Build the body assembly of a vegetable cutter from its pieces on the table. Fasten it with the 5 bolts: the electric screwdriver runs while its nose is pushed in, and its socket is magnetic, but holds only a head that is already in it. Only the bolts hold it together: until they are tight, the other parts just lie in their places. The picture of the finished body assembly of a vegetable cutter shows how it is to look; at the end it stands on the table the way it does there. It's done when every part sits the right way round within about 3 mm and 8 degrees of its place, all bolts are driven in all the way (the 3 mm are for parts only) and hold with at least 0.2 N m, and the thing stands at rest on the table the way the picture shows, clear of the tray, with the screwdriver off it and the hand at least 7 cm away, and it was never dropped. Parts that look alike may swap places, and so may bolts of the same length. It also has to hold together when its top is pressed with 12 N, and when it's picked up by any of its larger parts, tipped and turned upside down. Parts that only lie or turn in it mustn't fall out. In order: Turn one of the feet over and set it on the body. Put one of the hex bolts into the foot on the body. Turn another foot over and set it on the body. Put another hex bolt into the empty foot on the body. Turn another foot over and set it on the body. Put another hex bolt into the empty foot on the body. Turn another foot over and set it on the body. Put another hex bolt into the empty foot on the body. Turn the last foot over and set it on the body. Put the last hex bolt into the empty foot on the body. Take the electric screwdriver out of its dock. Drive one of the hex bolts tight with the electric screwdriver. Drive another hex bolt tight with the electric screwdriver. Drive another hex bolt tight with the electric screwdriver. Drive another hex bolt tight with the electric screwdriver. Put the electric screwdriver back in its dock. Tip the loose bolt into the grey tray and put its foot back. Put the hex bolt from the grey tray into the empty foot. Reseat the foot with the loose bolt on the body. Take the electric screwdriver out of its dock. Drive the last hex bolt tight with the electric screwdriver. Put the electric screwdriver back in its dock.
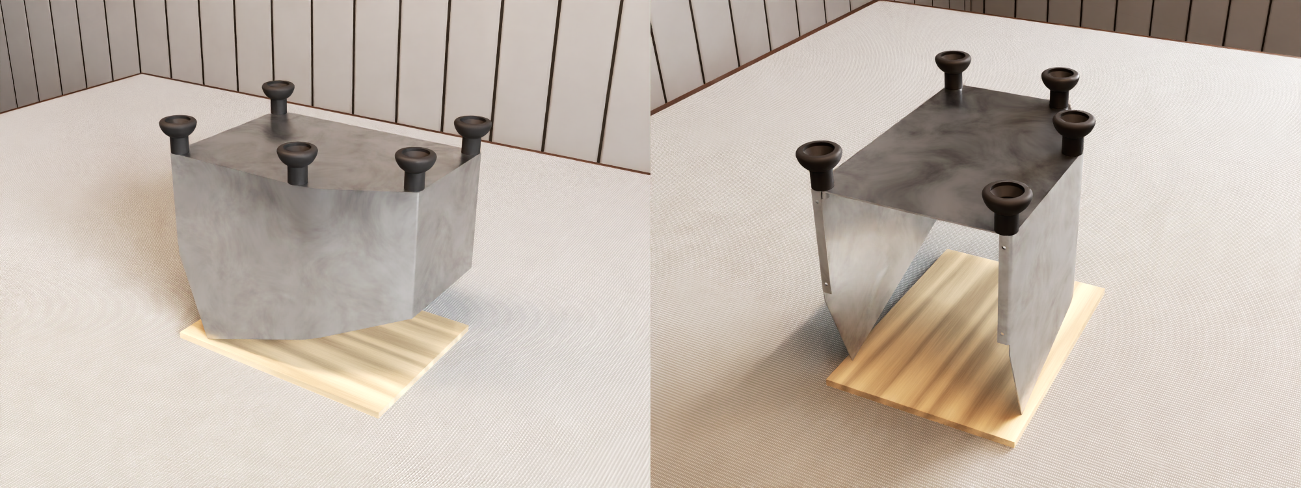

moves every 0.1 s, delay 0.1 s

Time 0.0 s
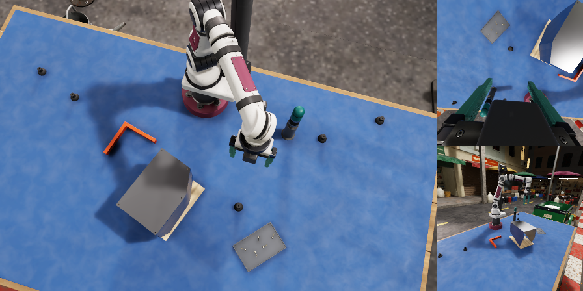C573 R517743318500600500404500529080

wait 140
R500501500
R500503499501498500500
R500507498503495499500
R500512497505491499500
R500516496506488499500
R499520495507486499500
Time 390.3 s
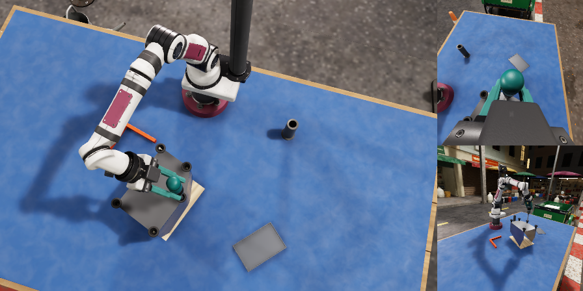C573 R472743298561578485477500403034

R499501502
R498501501
R497501501
R497501499
R499500498
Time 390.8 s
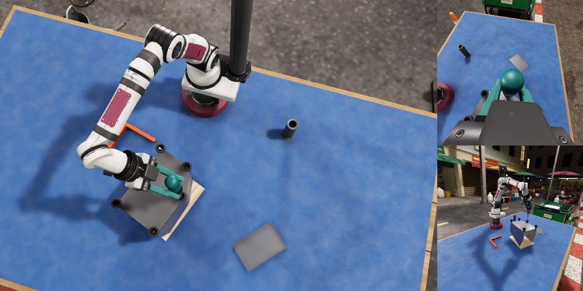C573 R471743298562577485477500403034

R500500497
R501500497
R502500499
R501500501
hold
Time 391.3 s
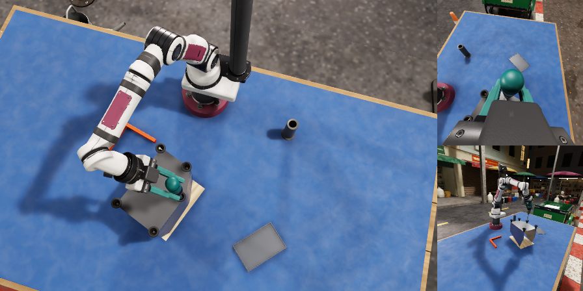C573 R471743298561578486477501403034

R500500501
hold
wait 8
R500501500
R500502500
R500503499
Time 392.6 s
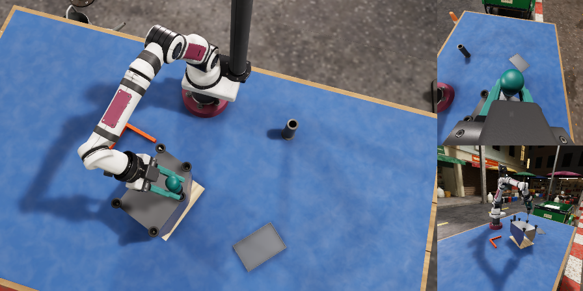C573 R471743298562577486477501403034

hold
R500502500
R500503500
hold
hold
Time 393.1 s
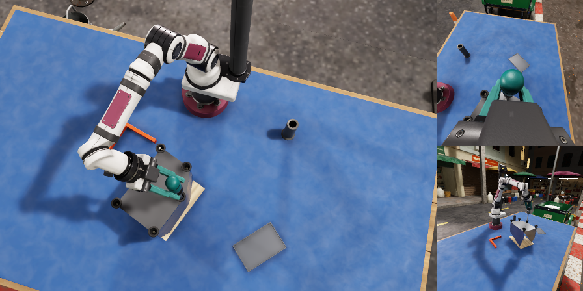C573 R471744298562577486477501403034

hold
hold
R500503500
hold
hold
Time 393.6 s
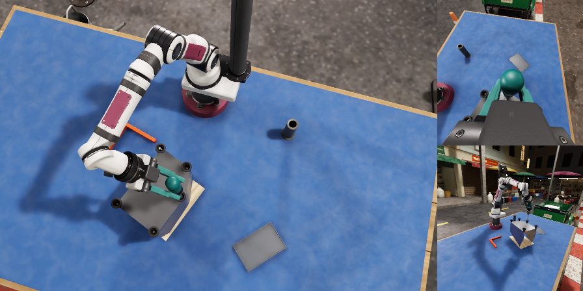C573 R471744298562577486477501403034

hold
hold
hold
hold
hold
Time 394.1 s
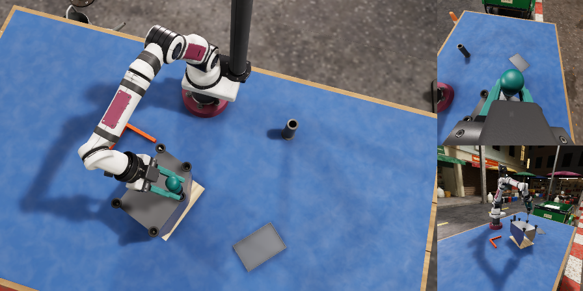C573 R471744298562577486477501403034

hold
hold
hold
R500503500
hold
